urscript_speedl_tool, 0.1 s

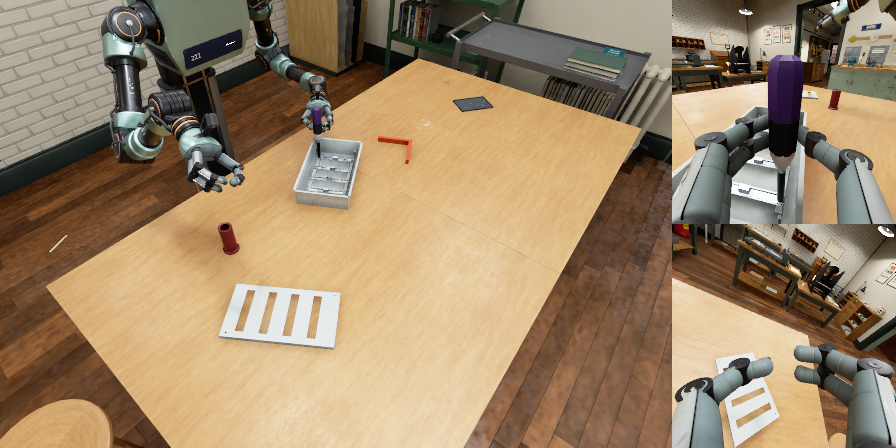R -221 514 598, 61 36 -71, -52 -49 -70, 20, tips 0 -19 129, 12 18 131, -12 18 131. L -71 736 1176, 1 10 -99, -100 2 -1, 24, tips 0 20 146, 12 -21 146, -12 -21 146. Base. Camera 877, -1 72 69, 100 1 0

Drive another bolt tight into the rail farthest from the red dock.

speedl(in_tool([0.000, 0.000, 0.000, 0.00, 0.00, 0.00]), a=5) # right
rq_move(216) # right
set_thumb([0.000, 0.000, 0.000]) # right
set_index([0.000, 0.000, 0.000]) # right
set_middle([0.000, 0.000, 0.000]) # right
speedl(in_tool([0.011, 0.000, -0.003, 0.00, 0.00, 0.00]), a=5) # left
rq_move(236) # left
set_thumb([0.000, 0.000, 0.000]) # left
set_index([0.000, 0.000, 0.000]) # left
set_middle([0.000, 0.000, 0.000]) # left
set_base([0.000, 0.000, 0.00])
